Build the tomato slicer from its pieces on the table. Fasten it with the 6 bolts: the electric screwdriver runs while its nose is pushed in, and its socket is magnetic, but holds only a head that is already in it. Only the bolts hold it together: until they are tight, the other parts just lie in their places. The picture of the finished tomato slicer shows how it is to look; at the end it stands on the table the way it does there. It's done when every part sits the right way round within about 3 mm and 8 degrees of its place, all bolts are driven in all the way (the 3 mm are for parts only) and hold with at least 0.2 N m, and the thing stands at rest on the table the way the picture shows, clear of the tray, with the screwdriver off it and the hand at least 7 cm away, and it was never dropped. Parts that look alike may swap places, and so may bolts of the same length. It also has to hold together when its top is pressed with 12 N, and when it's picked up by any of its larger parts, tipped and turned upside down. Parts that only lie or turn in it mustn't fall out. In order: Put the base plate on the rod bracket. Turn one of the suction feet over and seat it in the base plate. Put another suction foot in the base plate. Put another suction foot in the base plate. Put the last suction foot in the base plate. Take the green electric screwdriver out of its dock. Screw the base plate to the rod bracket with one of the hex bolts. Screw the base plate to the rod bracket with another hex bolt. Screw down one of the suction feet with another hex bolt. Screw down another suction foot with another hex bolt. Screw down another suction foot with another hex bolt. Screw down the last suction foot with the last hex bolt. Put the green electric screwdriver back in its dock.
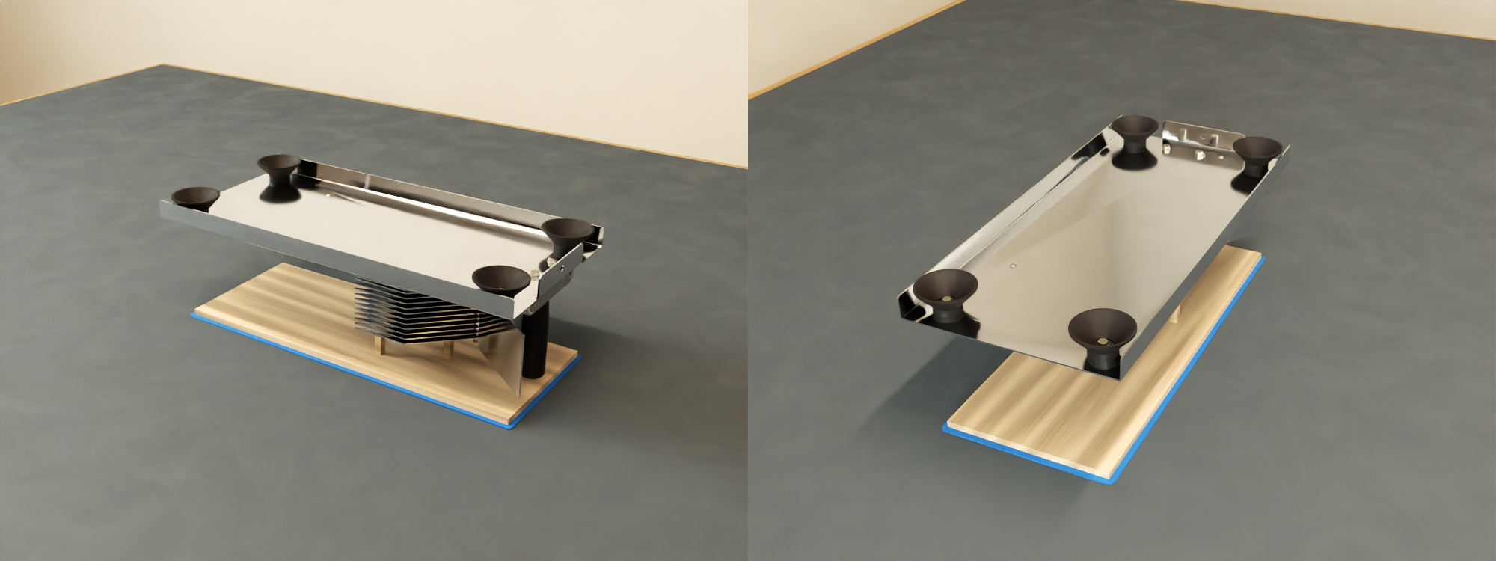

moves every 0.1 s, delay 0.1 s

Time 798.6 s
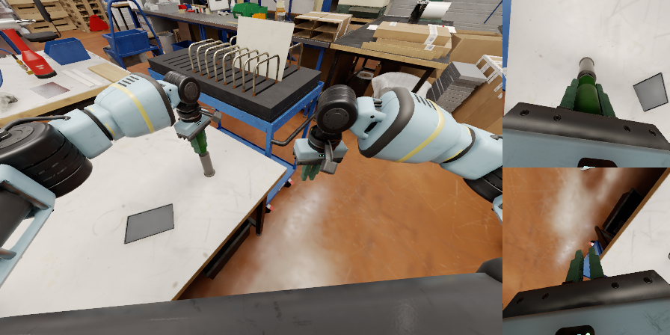C550 R542598322500600500400500492012e611553289 L456604359501600500457501410030e418548291

L499500500
hold
hold
hold
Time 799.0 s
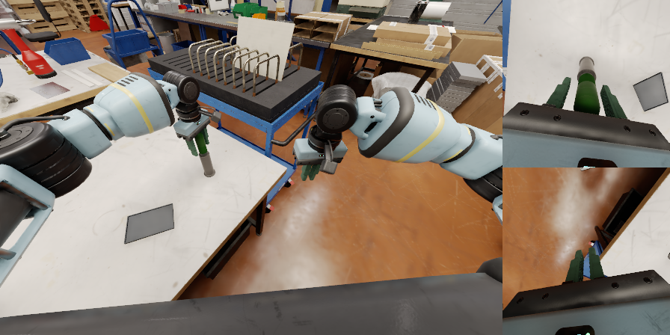C550 R542598322500600500400500492012e611553289 L456604359501600500457501410056e418548291

hold
L500500500
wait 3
L500497500
L500493500
L500485500
L500475500
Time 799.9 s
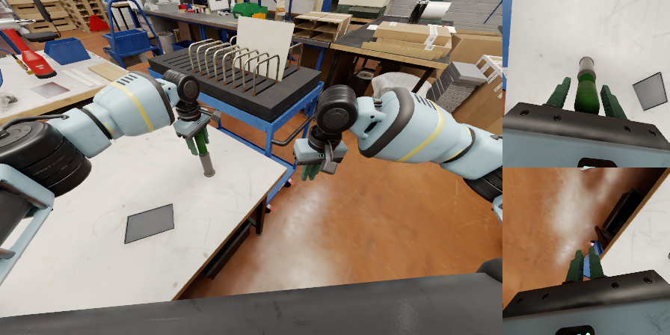C550 R542598322500600500400500492012e611553289 L456603359501600500457500410056e418548291

L501466500
L501460501
L500460502
L500465501
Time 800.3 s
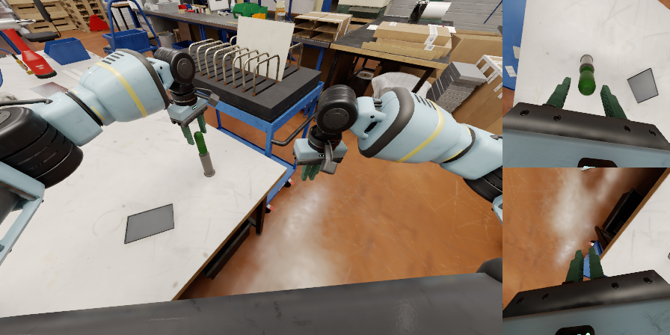C550 R542598322500600500400500492012e611553289 L456587360501600500457501410056e419539292

L501474500
L500483499e503487500
L499491499
hold
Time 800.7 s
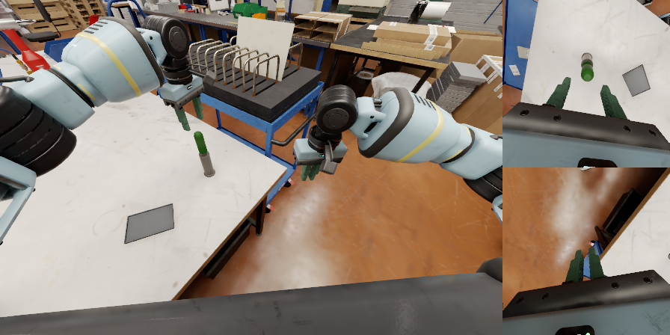C550 R542598322500600500400500492012e611554289 L456577360501600500457500410056e421535292

hold
hold
hold
hold
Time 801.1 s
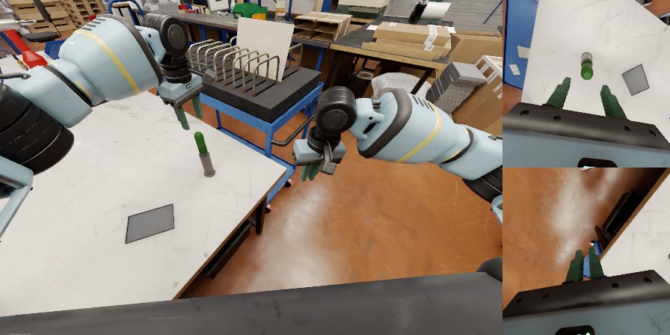C550 R542599322500600500400500492012e611554289 L456577360501600500457501410056e420534292

hold
hold
hold
hold
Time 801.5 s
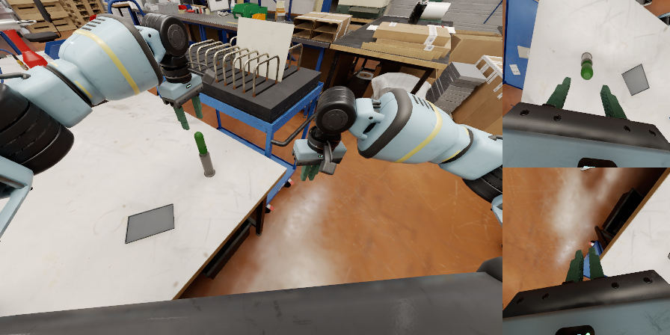C550 R542599322500600500400500492012e611554289 L456577360501600500457501410056e420534292

hold
hold
hold
hold
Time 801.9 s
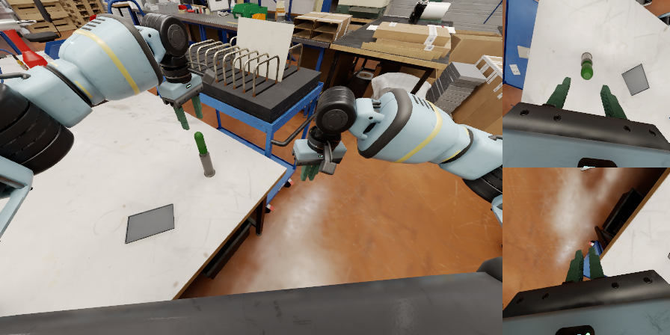C550 R542599322500600500400500492012e611554289 L456577360501600500457501410056e420534292

done
